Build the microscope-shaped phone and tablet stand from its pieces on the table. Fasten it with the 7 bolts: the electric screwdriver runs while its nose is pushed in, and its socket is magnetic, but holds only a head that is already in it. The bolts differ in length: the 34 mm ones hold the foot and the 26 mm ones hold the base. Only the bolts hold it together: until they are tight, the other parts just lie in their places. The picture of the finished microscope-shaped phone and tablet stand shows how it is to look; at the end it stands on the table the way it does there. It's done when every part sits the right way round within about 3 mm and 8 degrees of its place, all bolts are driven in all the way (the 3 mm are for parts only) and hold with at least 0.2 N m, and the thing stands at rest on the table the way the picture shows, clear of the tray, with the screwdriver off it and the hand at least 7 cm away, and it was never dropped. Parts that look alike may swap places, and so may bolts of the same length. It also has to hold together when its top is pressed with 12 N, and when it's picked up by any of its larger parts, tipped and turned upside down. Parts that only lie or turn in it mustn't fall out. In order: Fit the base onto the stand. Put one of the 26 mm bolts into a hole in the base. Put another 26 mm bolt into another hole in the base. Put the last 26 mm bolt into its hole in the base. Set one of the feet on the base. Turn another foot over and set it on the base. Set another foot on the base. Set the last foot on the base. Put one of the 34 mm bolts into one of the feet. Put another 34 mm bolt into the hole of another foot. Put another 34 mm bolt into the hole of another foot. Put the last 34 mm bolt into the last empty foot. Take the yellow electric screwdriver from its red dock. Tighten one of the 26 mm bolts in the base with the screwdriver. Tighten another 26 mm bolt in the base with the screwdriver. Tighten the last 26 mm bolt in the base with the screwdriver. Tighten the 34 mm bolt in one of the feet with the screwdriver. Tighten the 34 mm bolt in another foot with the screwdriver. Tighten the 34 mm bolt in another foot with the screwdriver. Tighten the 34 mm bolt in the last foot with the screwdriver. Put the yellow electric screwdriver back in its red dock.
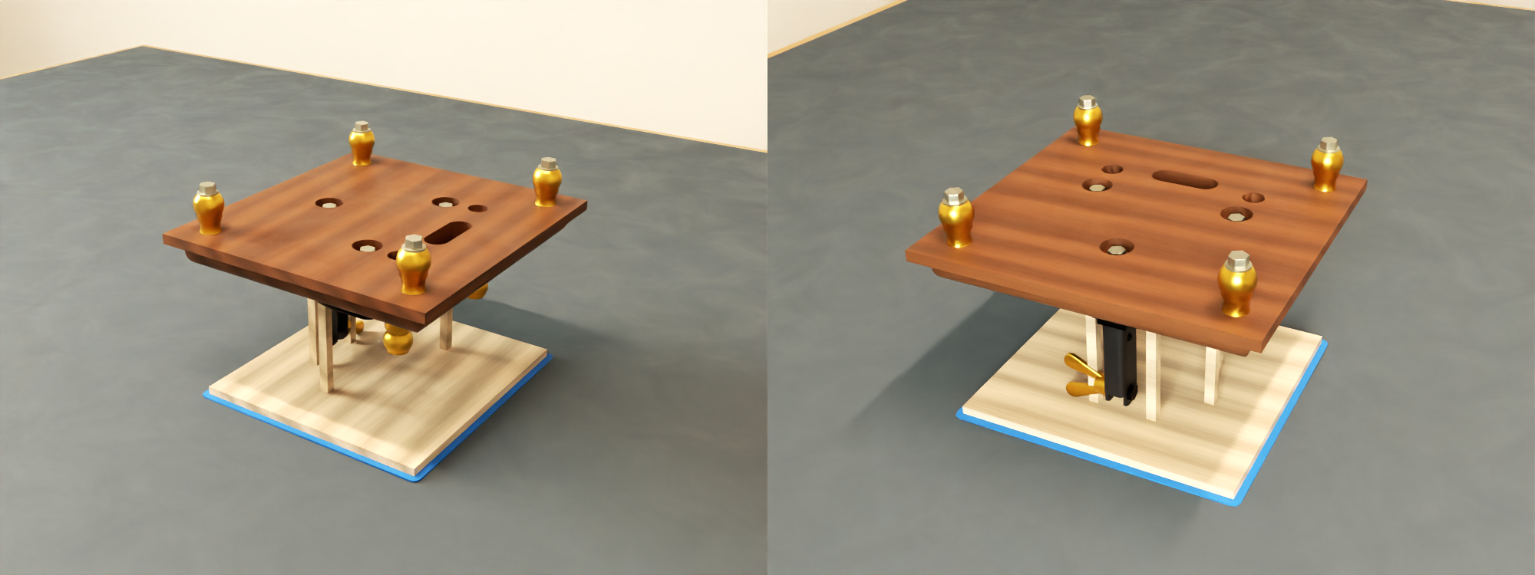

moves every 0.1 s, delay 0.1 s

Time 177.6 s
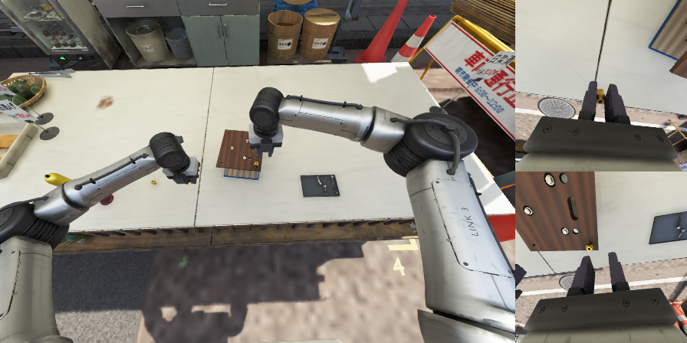C564 R506622329500600497600500504025e581570298 L439644314500600500600500503016e377596264 E498563

B500475500
hold
R494500500
hold
hold
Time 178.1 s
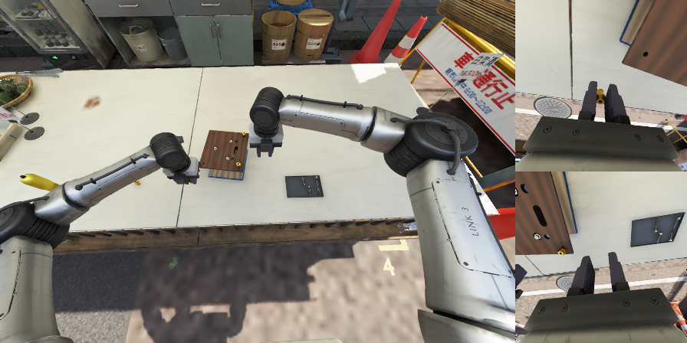C564 R506622329500600497600500504025e580570298 L439644314500600500600500503016e377596264 E498563

hold
hold
hold
hold
hold
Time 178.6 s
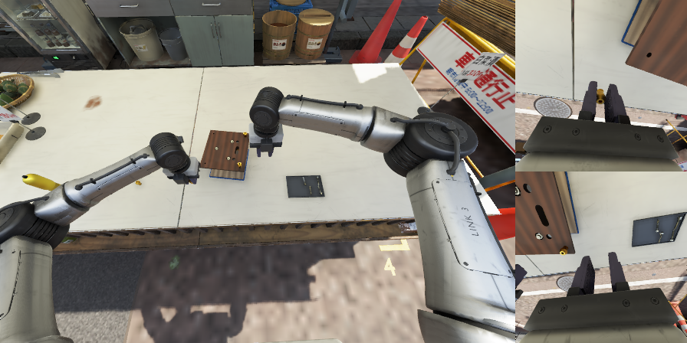C564 R506622329500600497600500504025e580570298 L439644314500600500600500503016e377596264 E498563

hold
hold
hold
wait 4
L501495501
L503490502
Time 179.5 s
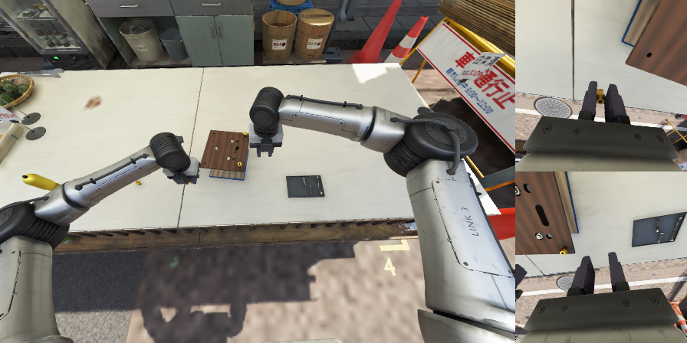C564 R506622329500600497600500504025e580570298 L439644314500600500600500503016e377596264 E498563

L506481506
L508473510
L510468518
L511469525
L512475532
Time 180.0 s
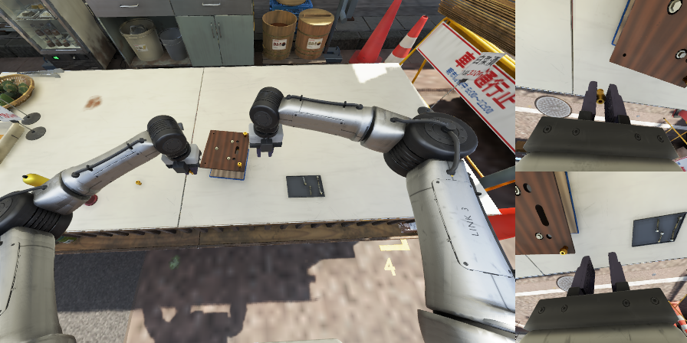C564 R506622329500600497600500504025e580570298 L443632320501600500600499503016e380592269 E498563

L513483538
L513491542
L512497545
L510503546
L508507545e534493520
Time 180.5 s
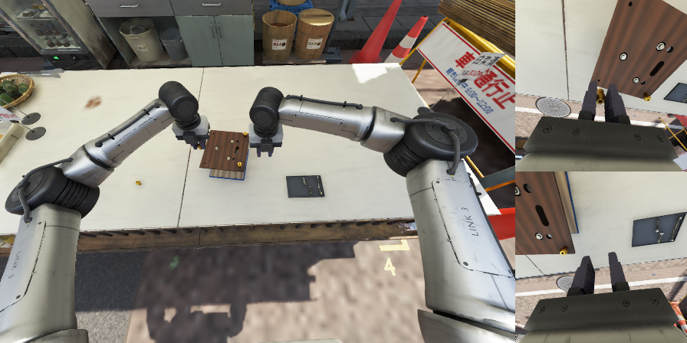C564 R506622329500600497600500504025e580570298 L450626343501600499600499503016e398587283 E498563

L507511545
L506515545
L505519540
L503521534
L501521523
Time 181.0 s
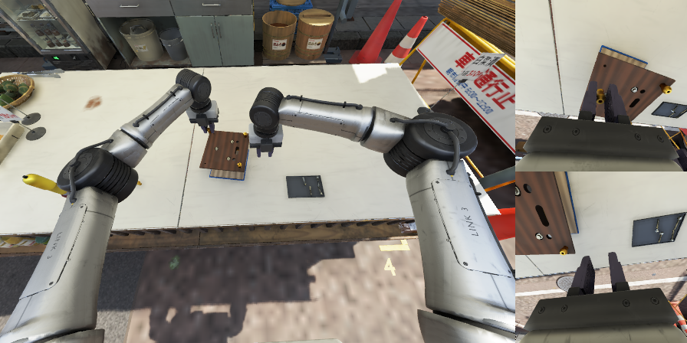C564 R506622329500600497600500504025e580570298 L453634365501600499600499503016e419586292 E498563

L500519514
L499515506
L500510502
hold
hold
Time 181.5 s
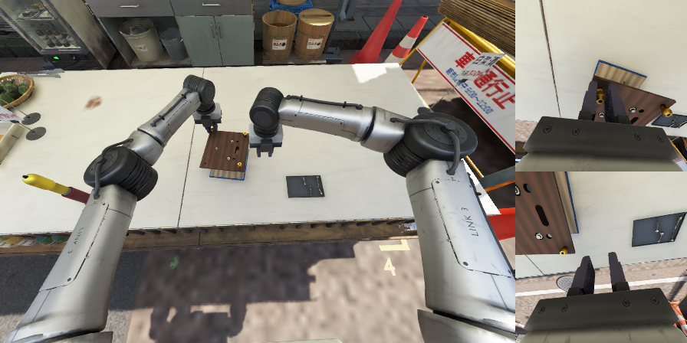C564 R506622329500600497600500504025e580570298 L453641368500600500600500503016e425588293 E498563

hold
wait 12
L500501500499500499500
L500503500498500498500
L500504500498500497500
L501504500
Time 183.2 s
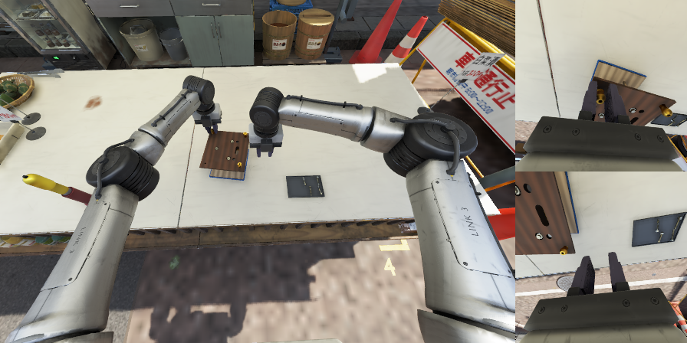C564 R506622329500600497600500504025e580570298 L453641368502600498600498503016e426588293 E498563

L500503500499500499500
L500502500499500499514
L500501500500500499509
L500501500500500500500
L499500500
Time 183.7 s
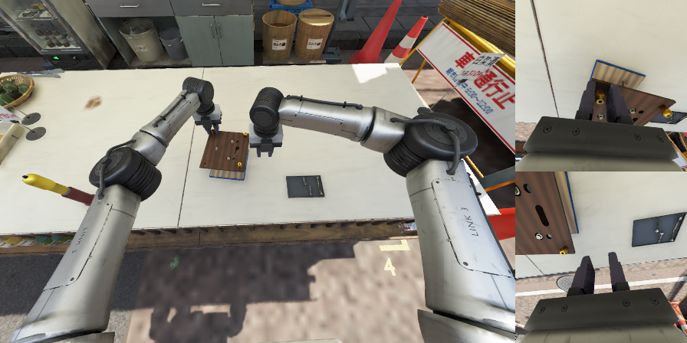C564 R506622329500600497600500504025e580570298 L453642368504600497600496503025e427589293 E498563

hold
hold
hold
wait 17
L500497500
L499493499500500500504
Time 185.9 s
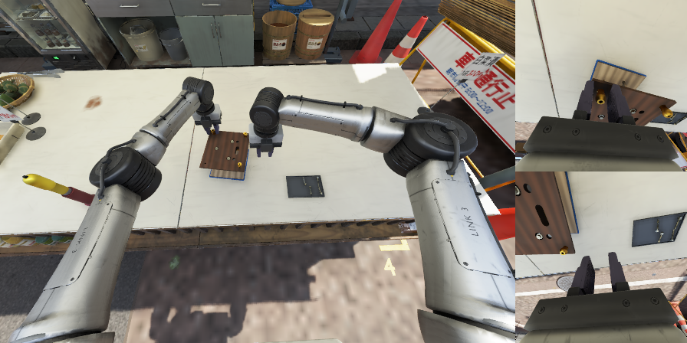C564 R506622329500600497600500504025e580570298 L453642368504600497600496503025e427589293 E498563

L495488497
L488487494500500500511
L479488489
L471491483500500500515e458499488
L464497479
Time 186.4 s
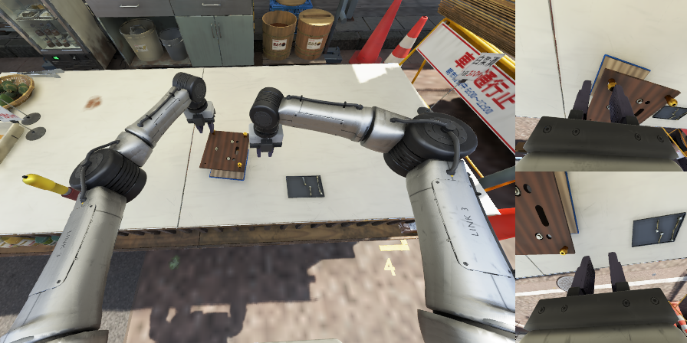C564 R506622329500600497600500504025e580570298 L445636364504600497600496503040e414588290 E498563

L459501477500500501500
L458506476
L460508476500500500500
L460509476
L460510477501500500500
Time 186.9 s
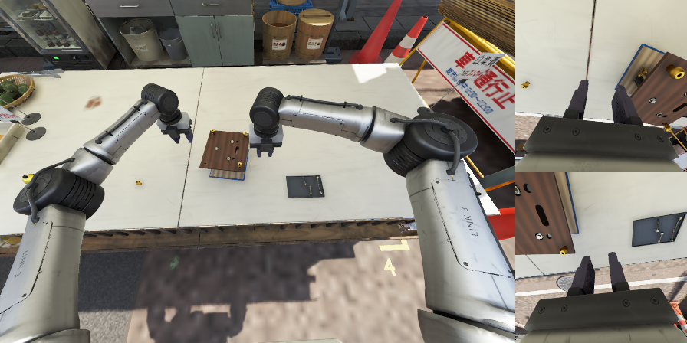C564 R506622329500600497600500504025e580570298 L424639352503600498600497503040e391591278 E498563

L459512476501500501500e466502473
L459514476
L459514476
L460514477
L461514477500500501500
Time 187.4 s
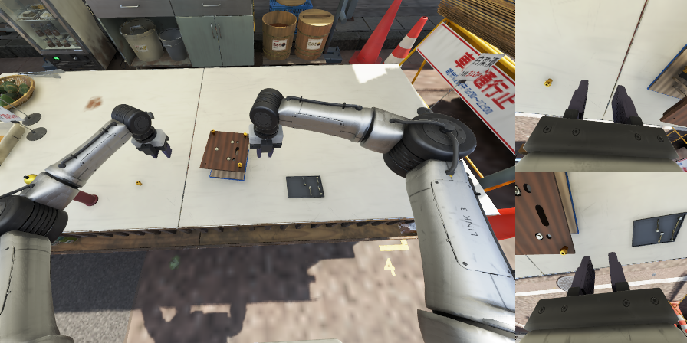C564 R506623329500600497600500504025e580570298 L403646339502600499600498503040e375593264 E498563

L461514478
L461514479
L462515479
L464515480
L468516481501500501500e485497479
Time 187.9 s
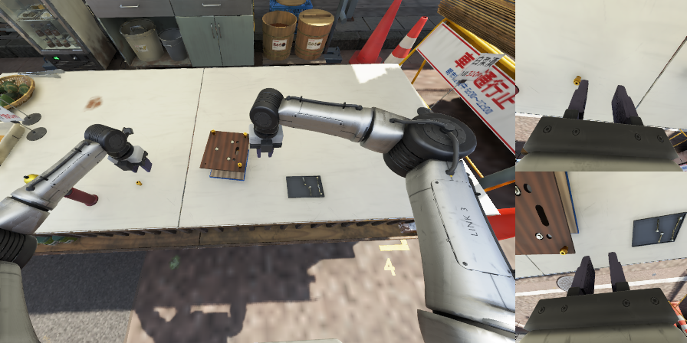C564 R506623329500600497600500504025e580570298 L383654328502600499600498503040e365593251 E498563

L475515485
L483513490
L492510496
L498507499
L500503500
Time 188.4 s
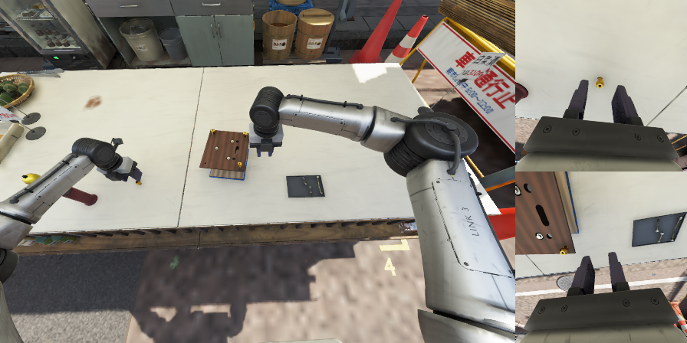C564 R506622329500600497600500504025e580570298 L375659324501600500600499503040e362592246 E498563

hold
hold
hold
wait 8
L500501500500500500496
L500502500
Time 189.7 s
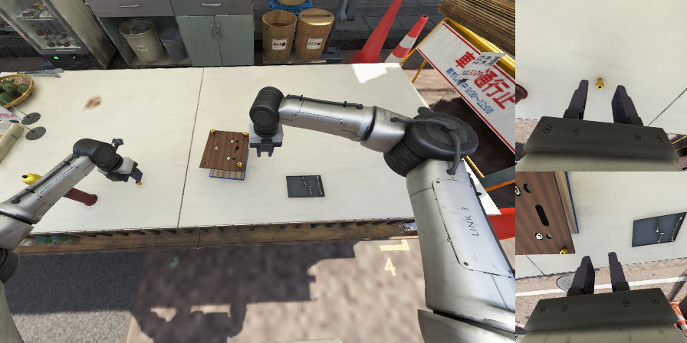C564 R506622329500600497600500504025e580570298 L375659323501600500600499503040e362593246 E498563

L500504500500500500494
L500508499
L500511499500500500494
L500512499
L500511500
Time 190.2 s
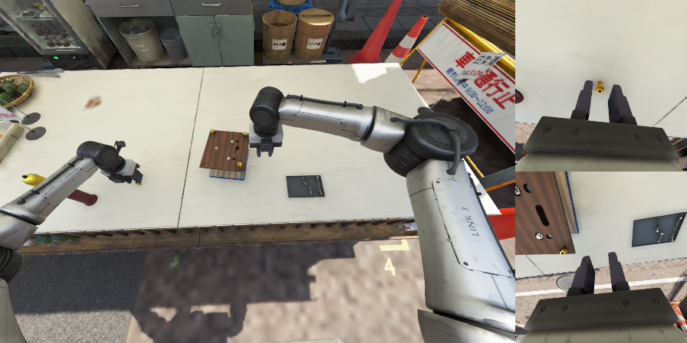C564 R506622329500600497600500504025e580570298 L375663323501600500600499503028e363594246 E498563

L500510500
L500509500
L500507500
L500505500500500500503
hold
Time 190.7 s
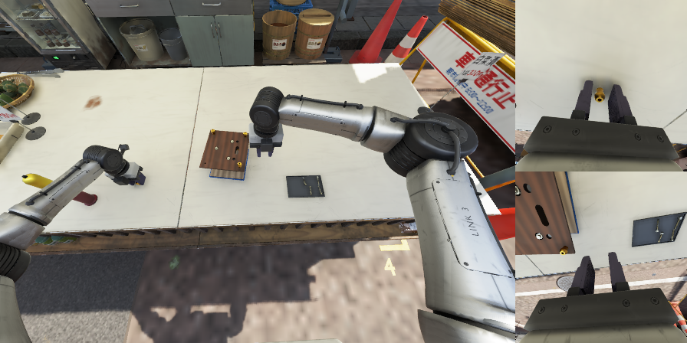C564 R506622329500600497600500504025e580570298 L375668323501600500600499503028e364596246 E498563

L500501500
L500500500500500500494
hold
hold
L500500500500500500494
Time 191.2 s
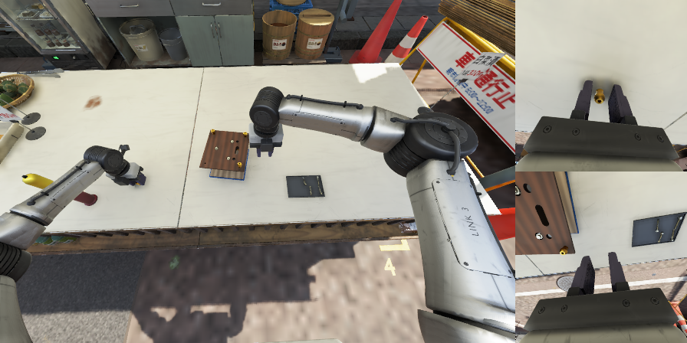C564 R506622329500600497600500504025e580570298 L375668323501600500600499503025e364596246 E498563

L500500500500500500494
L500500500500500500494
L500500500500500500494
L500500500500500500494
hold
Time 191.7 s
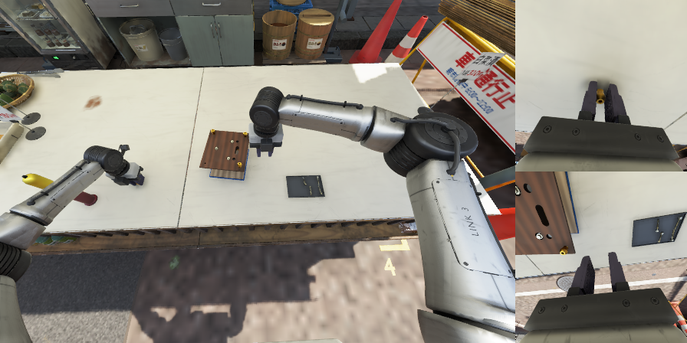C564 R506622329500600497600500504025e580570298 L375668323501600500600499503016e364596246 E498563

L501500500500500500494
hold
L500500500
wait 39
R501500500 L500499500
R505502500 L500496500
R510505499 L500491500
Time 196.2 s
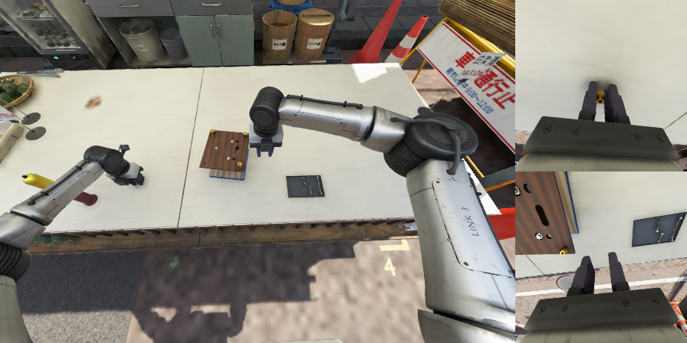C564 R506622329500600497600500504025e581570298 L375668323501600500600499503016e364596246 E498563

R517510498501499500500 L503484500
R524515497502498500500 L507479501
R531520496502498500500 L516476502
R535524496502499500500 L525476503
R535527497502498500500 L535477505
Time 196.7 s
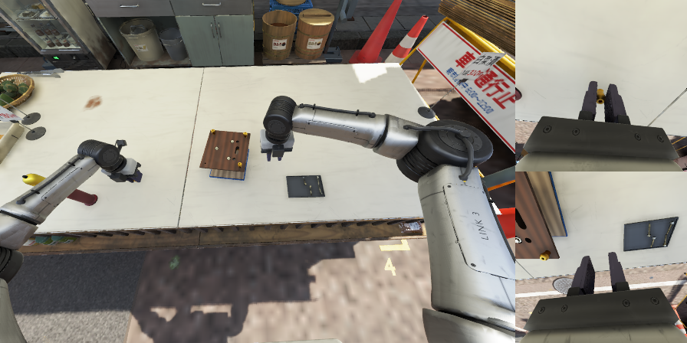C564 R518629327500600500600500506025e593574294 L379658324501600500600499503016e363593247 E498563

R535529497502498500500e528510487 L541478505e506495514
R535530497502498500500 L544478506
R535530497502498500500 L545479506
R534531496502498500500 L546480507
R533530496503498500500 L546480507
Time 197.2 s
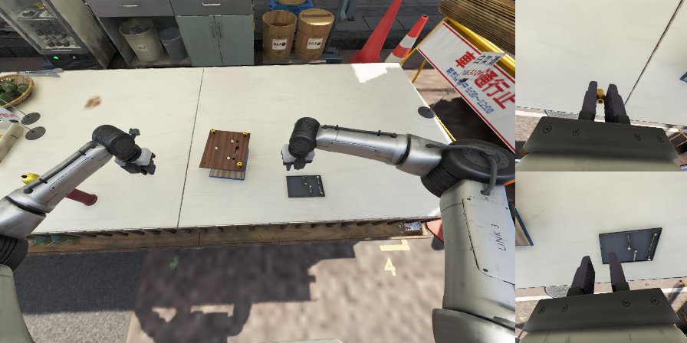C564 R535643326500600503600500509025e605579288 L399647326501600500600499503016e366591253 E498563

R529529497 L546480507
R523526497502499500500 L546481506
R517522498e508506493 L547483506e521497524
R510518499 L547485506
R505512501 L547488507
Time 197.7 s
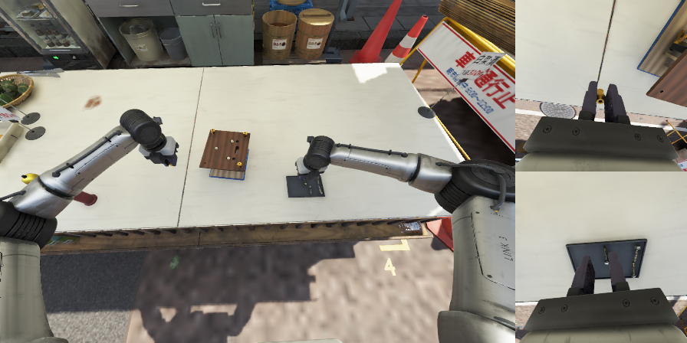C564 R549658324500600507599500512025e614586281 L426637330501600500600499503016e378591267 E498563

R502507500 L546493507
L542498505
R500501500 L535505504
L524511503
L514514502
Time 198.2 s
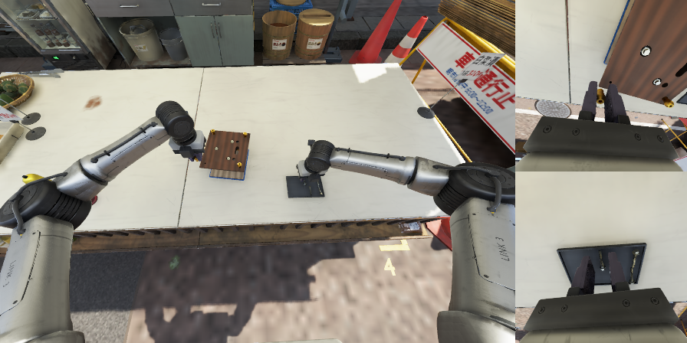C564 R550661324500600507599500511025e614587281 L447636333501600500600499503016e390594277 E498563

L506511501
L501507500
L499504500
hold
hold
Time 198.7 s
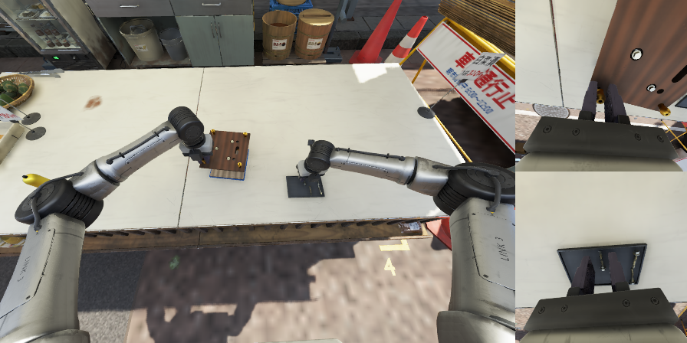C564 R550661324500600507599500511025e614587281 L449640333501600500600499503016e392596277 E498563

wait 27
R500500500500499499503
R500501500 L500501500499500499500
R500502500500500500494 L500502500499500498500
R500503499 L500503501499500497500
R500505499500501500494 L500504501499500497500e498499499
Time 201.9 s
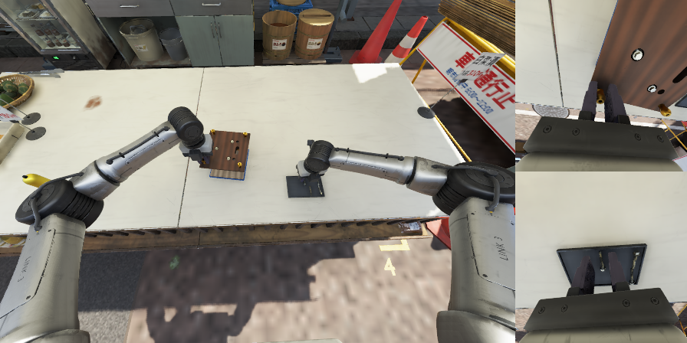C564 R550662324500600507599499512028e613587281 L449641333502600499600498503016e392596277 E498563

R499506500500501500500 L500503500
R499507500500501500494 L499502500
R500507500500501500500
R500507499500501500494
R500506500
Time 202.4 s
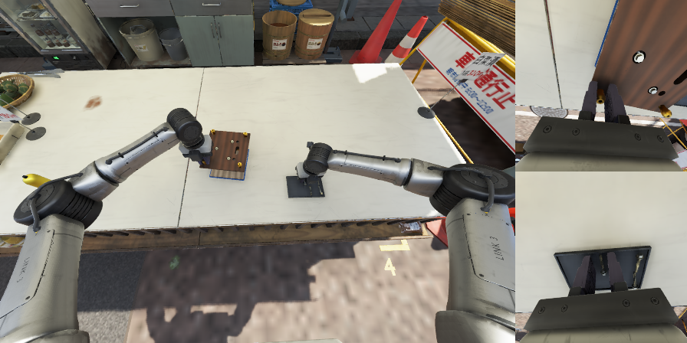C564 R550665324500600507599499510022e613589281 L449642333505600498600495503016e391596276 E498563

R500505500
R500503500500500500495
hold
R500501500500500500494 L500501500500500500515
L500501500500500500509
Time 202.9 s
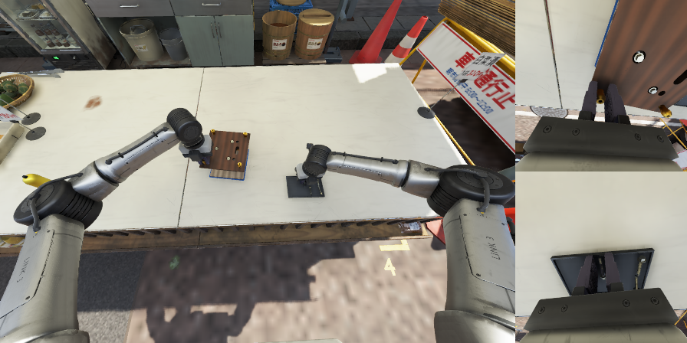C564 R549667324500600507600499510015e612590281 L449642333505600498600495503016e391596276 E498563

hold
R499501500500499500497
hold
R499501499500500501497 L500499500
hold
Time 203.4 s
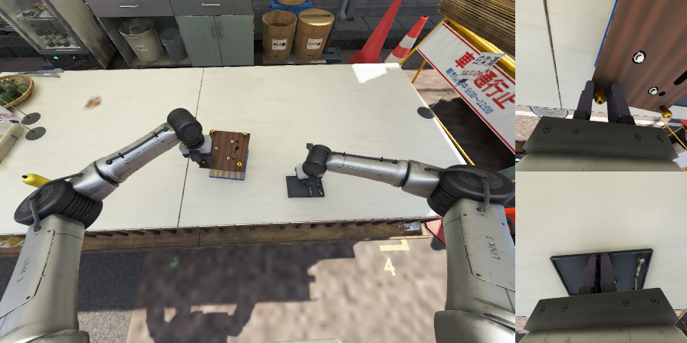C564 R550666324501600507599499510004e612590281 L449642333505600498600495503025e391596276 E498563

R499501500500500500500
R500501500500500500504
hold
hold
hold
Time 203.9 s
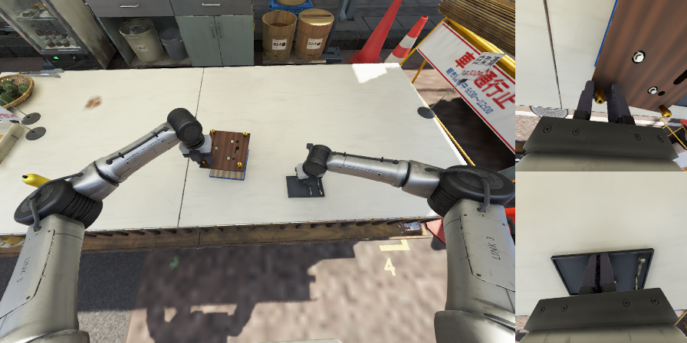C564 R549667324500600507600499510004e613590281 L449642333505600498600495503025e391596277 E498563

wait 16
R500499500 L500497500
R499495500 L500493500500500500496
R496487501500503501500 L504486499501499498500
R491480502499507504500 L509480498503498495494
R484474503498513507500 L518473496507496490494
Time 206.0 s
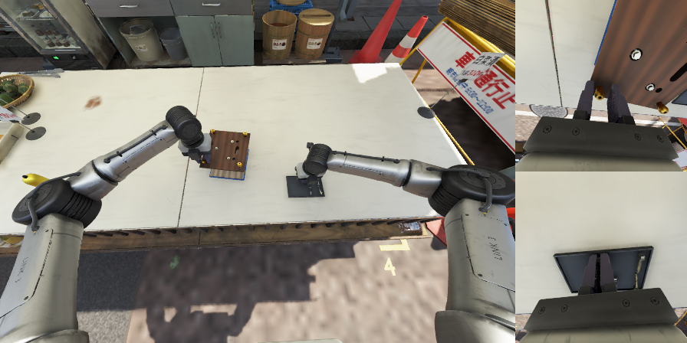C564 R548663324499600507600501507004e613588281 L451638333507600499600493504019e390594277 E498563

R477470503497518510500e497491504 L527469494510495485496
R472467504496522512500 L534467492512494481500
R469466505495525513500 L537466491513493479500
R468465505493526514500 L539467491513493478500
R468464505492526514500 L540468492512493478500
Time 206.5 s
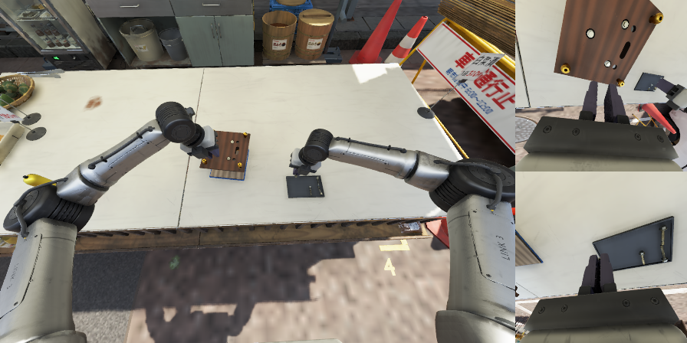C564 R534647326481598504593519470004e611585283 L467622330535591521592462510015e387597273 E498563

R469464505491526514500 L541473494511494478500
R468465506490526514500e490493508 L542479495511494478500
R467466506488525514500 L540488498510495481500e512519501
R467467506487524513500 L536496501508497485500
R469472505488521512500 L528502505505498490500
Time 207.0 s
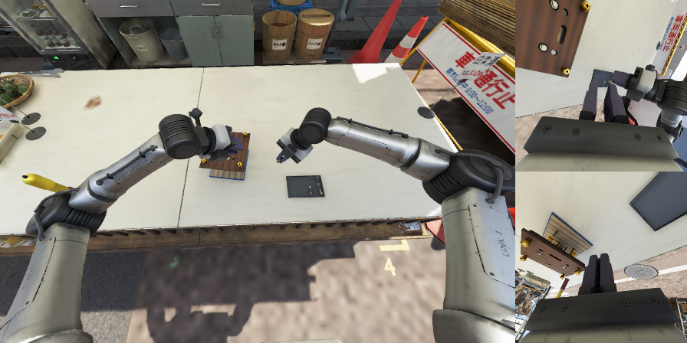C564 R519629329460592501566529431004e607582286 L487611328560570540573432508015e391603273 E498563

R472478505489518510500 L521508507503499495500
R479486504492513507500 L513508506501499498500
R486492503495508504500 L507506503
R493496501498504502500
hold
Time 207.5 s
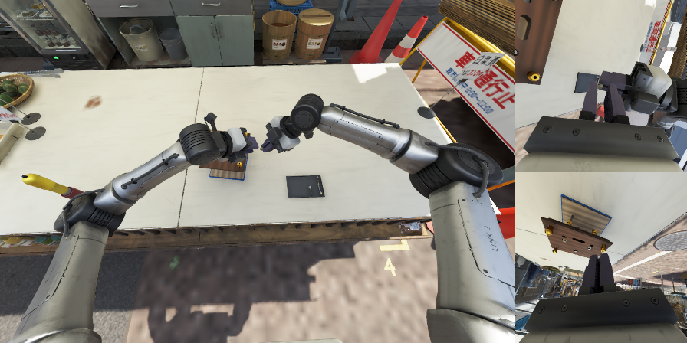C564 R505619331447585499538523411004e600582290 L497613330565561545566425507015e398609275 E498563

hold
L500500501
hold
L500500500
hold
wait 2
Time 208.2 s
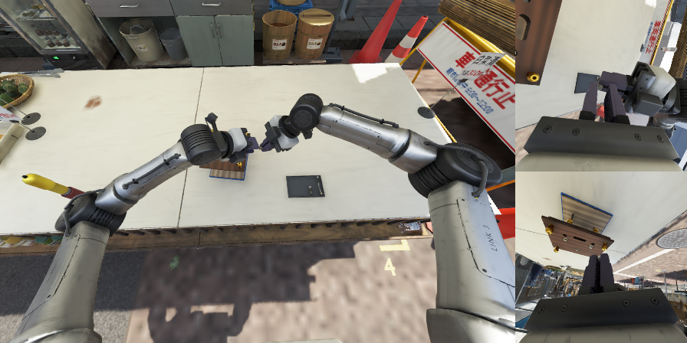C564 R505619331446584499538523410004e600582290 L497613330565562545566425507015e398609275 E498563

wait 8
L501501501
L502502501
L504504502
L506506504
L508507505
L508507505
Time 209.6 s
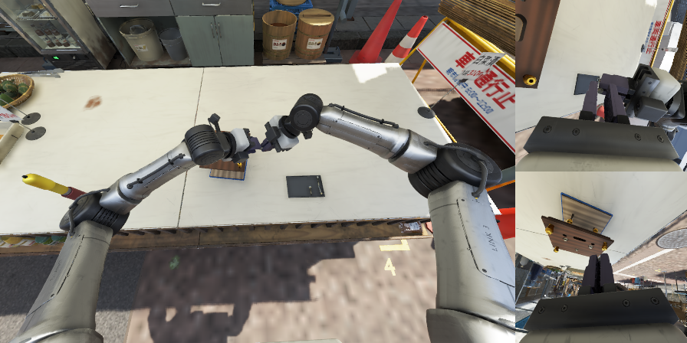C564 R505619331447584499538523410004e600582290 L500616332565562545566425506015e400610276 E498563

L506506504
L503504503
L501502502
hold
hold
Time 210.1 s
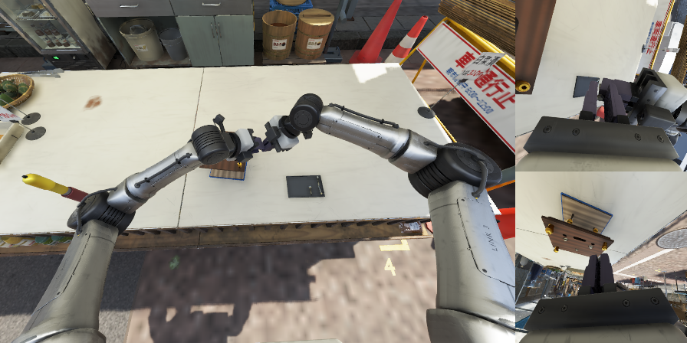C564 R505619331446584499538523410004e600582290 L502617333565562545566425507015e402611276 E498563

L501500500500500500495
hold
L500500500500500500495
L500500500500500500496
hold
L500500500500500500496
L500500500500500500504
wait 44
R500500500500500501514
R500500500500500501511
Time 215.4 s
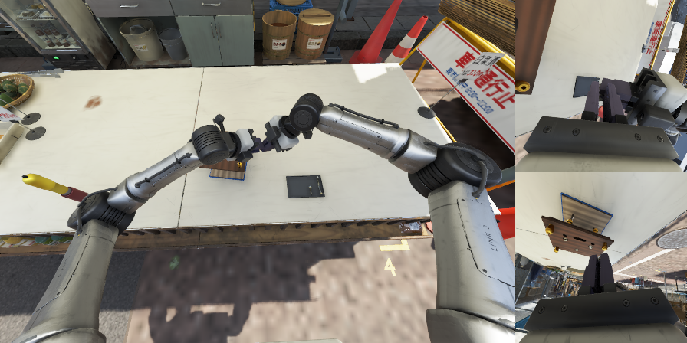C564 R505619331446584499538523410004e600582290 L502617333565562545566425507011e402611276 E498563

hold
hold
hold
hold
hold
R501499500500499499500 L498498500
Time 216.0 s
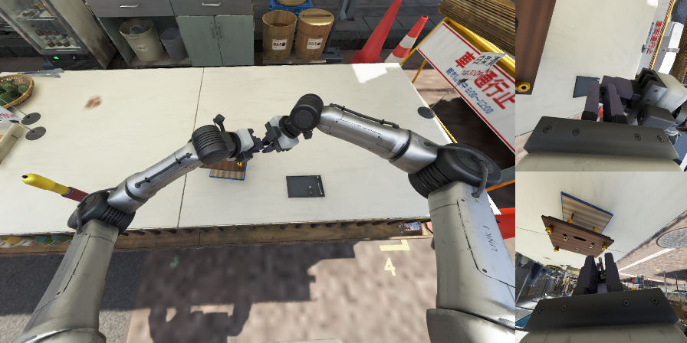C564 R505619331446584499538524410015e601582290 L502617333565562545566425507011e402611276 E498563

R503497500501498499504 L495497499500501501500
R507495498504493499500 L488495502498501504500
R513494496509485498509 L479494507496501508500
R518497494515475497500 L471495515495502512500
R522502493519465495511 L465498521493504516500
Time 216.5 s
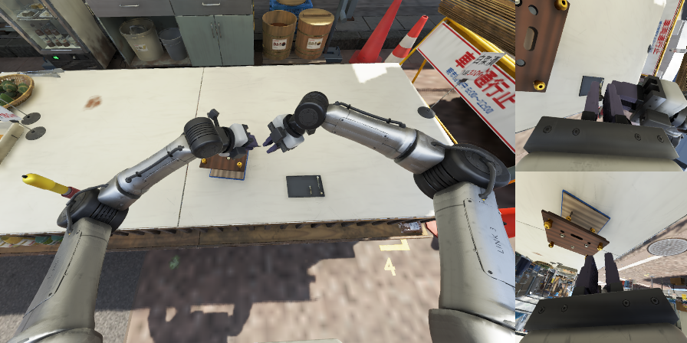C564 R511617330449586499556532424023e604581288 L493615336559570541574433508011e399605277 E498563

R523507491522459494500e514498493 L462501527491504519500
R522510491522456494500 L462503530491504520500e504469514
R521513491521455494500 L464505532491505520500
R521516491521454495500 L464506533490505520504
R520518490520453495500 L465510533489505520500
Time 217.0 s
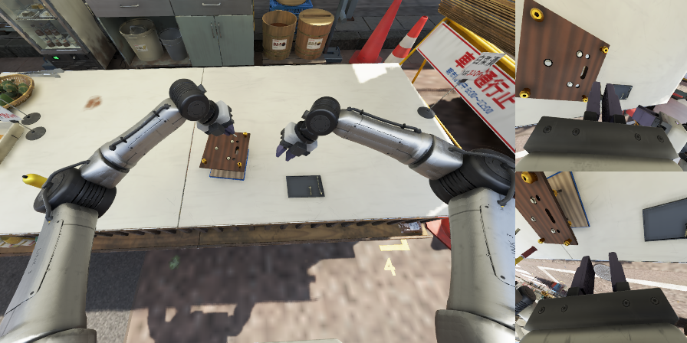C564 R523623325460591497591540501026e611582284 L473617351533591523593464510008e402590284 E498563

R520517490519452495500 L466511534490505520500
R519518491517452494500 L468514533490505519500
R518518491516452494500e507501495 L471516531490505518500
R517519491515452495500 L476516525492504515500
R517519491514451496500 L482516517495503511500
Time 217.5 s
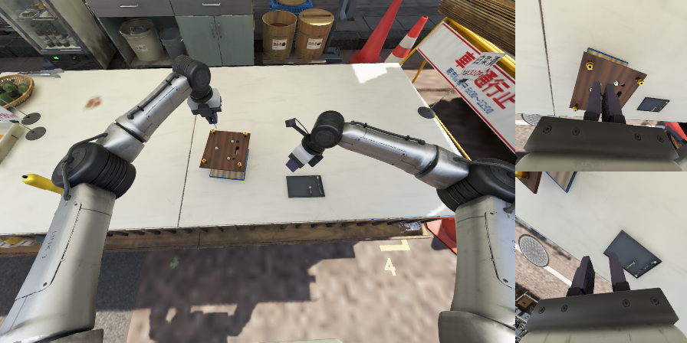C564 R533632321470595496563522575026e614583281 L457623366506600504600493505007e415582291 E498563

R517520491512450496500e506502495 L489514509497501507500
R517520492512450496500 L494511504
R517519492511450496500 L499506502500500501500
R517520491509450496500
R517520491508450496500e504500496
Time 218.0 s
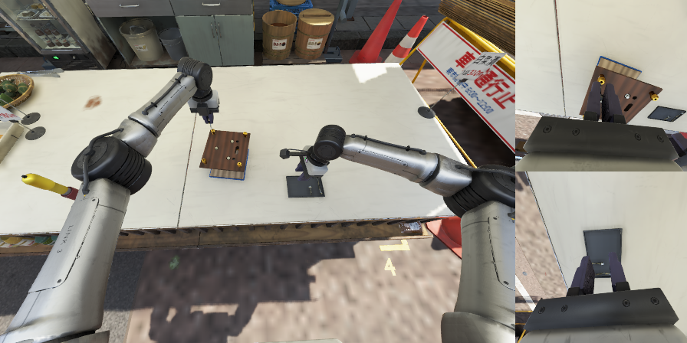C564 R542643318482598495470500596026e618585278 L453628369498600500600502503007e425581294 E498563

R517520491507450496500
R517519491505449496500
R518519491504450496500
R517518491503452497500
R516519492502456497500e503500498 L500500500
